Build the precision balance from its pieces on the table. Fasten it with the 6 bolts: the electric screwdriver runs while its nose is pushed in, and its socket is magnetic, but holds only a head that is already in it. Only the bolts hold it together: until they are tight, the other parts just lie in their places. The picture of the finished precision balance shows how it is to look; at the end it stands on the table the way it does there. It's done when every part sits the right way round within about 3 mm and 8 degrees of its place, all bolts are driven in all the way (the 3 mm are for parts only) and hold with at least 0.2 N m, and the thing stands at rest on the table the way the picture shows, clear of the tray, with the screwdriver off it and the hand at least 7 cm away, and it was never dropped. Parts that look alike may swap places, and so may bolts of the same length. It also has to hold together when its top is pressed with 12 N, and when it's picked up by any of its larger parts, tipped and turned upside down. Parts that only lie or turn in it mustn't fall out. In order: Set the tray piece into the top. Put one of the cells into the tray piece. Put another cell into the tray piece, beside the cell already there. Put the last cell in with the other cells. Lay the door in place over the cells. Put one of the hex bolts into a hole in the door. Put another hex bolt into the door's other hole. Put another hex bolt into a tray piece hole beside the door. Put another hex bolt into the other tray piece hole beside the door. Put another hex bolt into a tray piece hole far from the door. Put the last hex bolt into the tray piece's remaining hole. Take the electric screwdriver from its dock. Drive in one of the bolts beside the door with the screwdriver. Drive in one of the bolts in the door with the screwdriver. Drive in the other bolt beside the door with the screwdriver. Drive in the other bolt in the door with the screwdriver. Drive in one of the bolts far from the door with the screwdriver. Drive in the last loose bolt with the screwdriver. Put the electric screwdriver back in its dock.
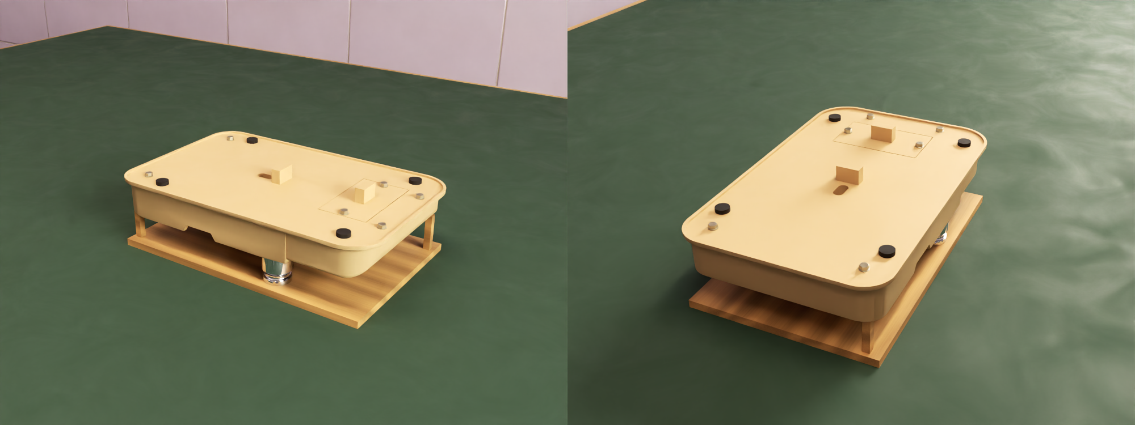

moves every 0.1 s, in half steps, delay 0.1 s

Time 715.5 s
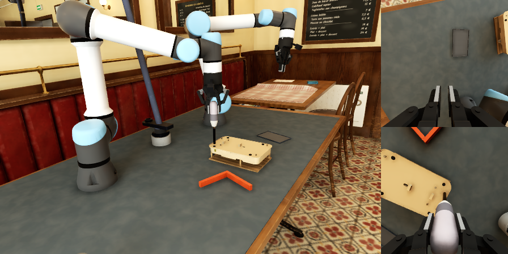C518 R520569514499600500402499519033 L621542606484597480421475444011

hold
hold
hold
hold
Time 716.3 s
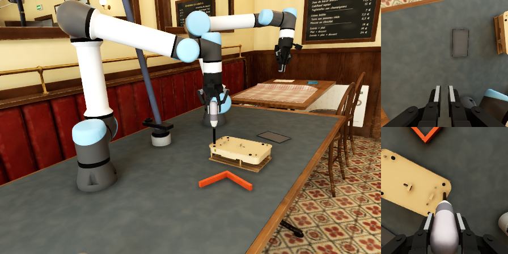C518 R520569514499600500402499519033 L621542606484597480421475444011

hold
hold
hold
hold
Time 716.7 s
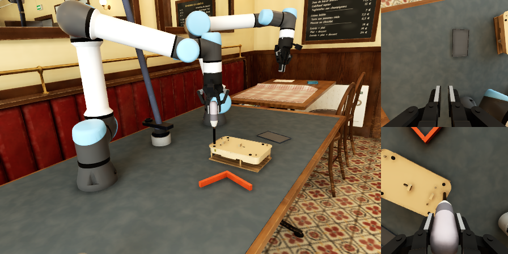C518 R520569514499600500402499519033 L621542606484597480421475444011

hold
hold
hold
hold
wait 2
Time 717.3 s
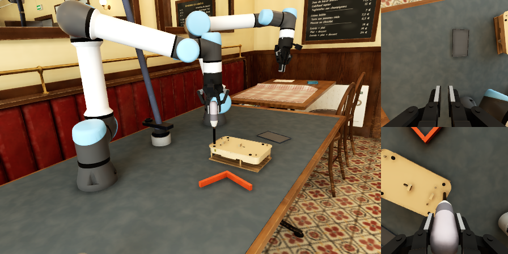C518 R520569514499600500402499519033 L621542606484597480421475444011

hold
hold
hold
hold
hold
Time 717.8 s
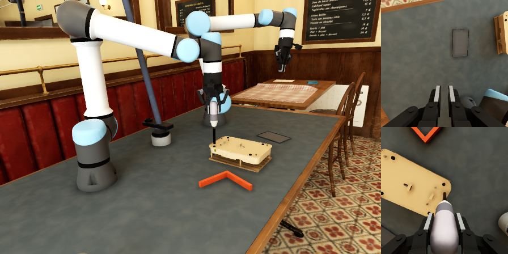C518 R520569514499600500402499519033 L621542606484597480421475444011

R500510500
hold
hold
hold
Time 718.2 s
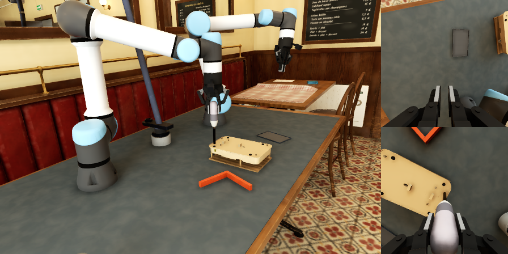C518 R520569514499600500402499519033 L621542606484597480421475444011

hold
hold
hold
hold
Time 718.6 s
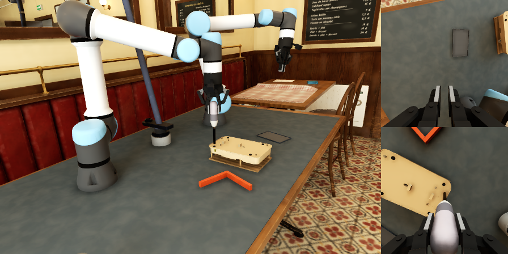C518 R520569514499600500402499519033 L621542606484597480421475444011

hold
hold
hold
hold
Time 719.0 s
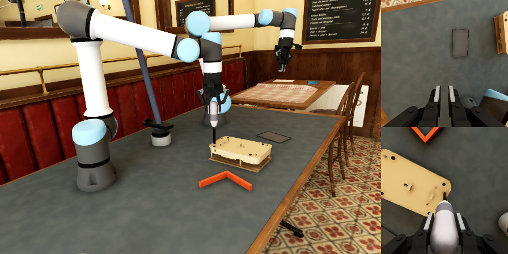C518 R520569514499600500402499519033 L621542606484597480421475444011

hold
hold
hold
hold
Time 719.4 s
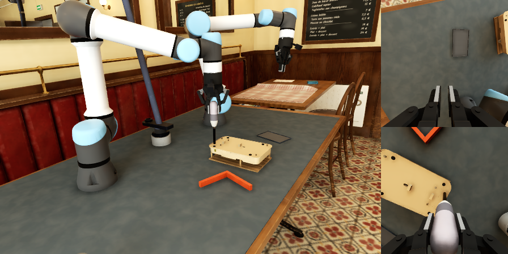C518 R520569514499600500402499519033 L621542606484597480421475444011

hold
hold
hold
hold
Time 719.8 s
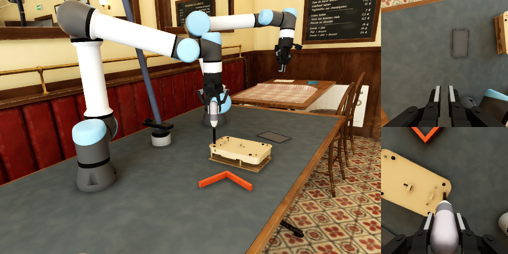C518 R520569514499600500402499519033 L621542606484597480421475444011

hold
hold
hold
hold
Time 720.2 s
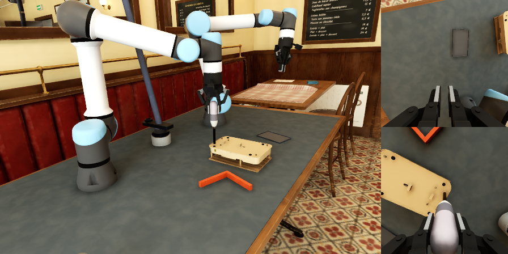C518 R520569514499600500402499519033 L621542606484597480421475444011

hold
hold
hold
hold
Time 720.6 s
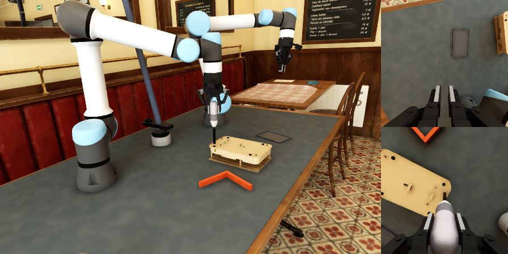C518 R520569514499600500402499519033 L621542606484597480421475444011

hold
hold
hold
hold
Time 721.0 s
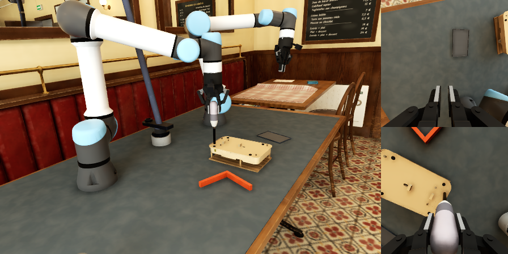C518 R520569514499600500402499519033 L621542606484597480421475444011

hold
hold
hold
hold
hold
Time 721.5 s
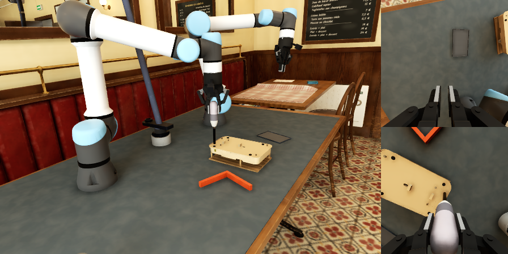C518 R520569514499600500402499519033 L621542606484597480421475444011

hold
hold
hold
hold
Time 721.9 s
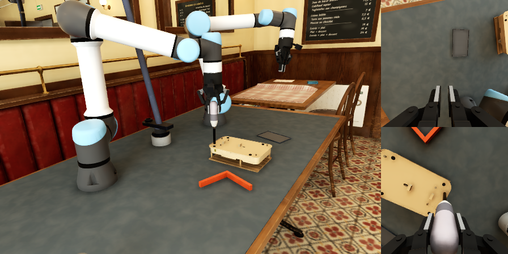C518 R520569514499600500402499519033 L621542606484597480421475444011

hold
hold
hold
hold
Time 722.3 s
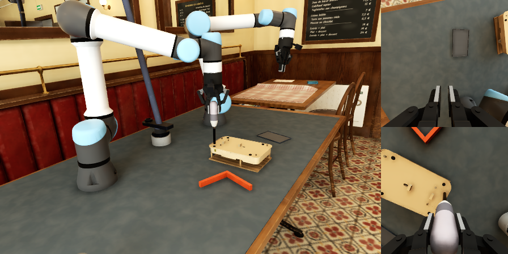C518 R520569514499600500402499519033 L621542606484597480421475444011

hold
hold
hold
hold
hold
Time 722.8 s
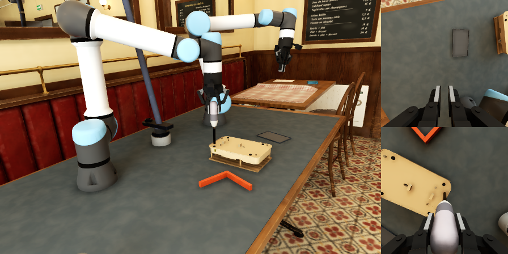C518 R520569514499600500402499519033 L621542606484597480421475444011

hold
hold
hold
hold
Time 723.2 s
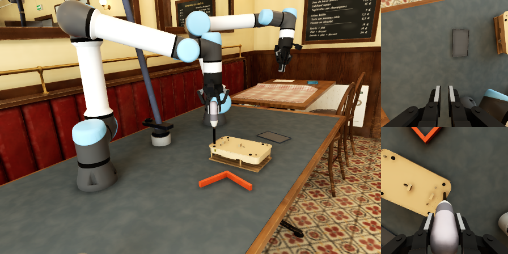C518 R520569514499600500402499519033 L621542606484597480421475444011

hold
hold
hold
hold
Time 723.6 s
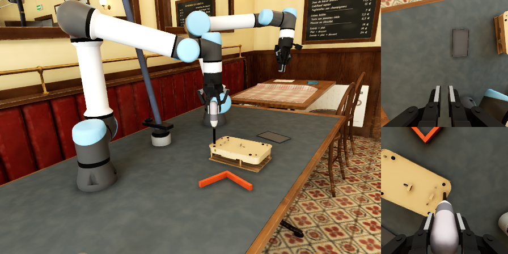C518 R520569514499600500402499519033 L621542606484597480421475444011

hold
hold
hold
hold
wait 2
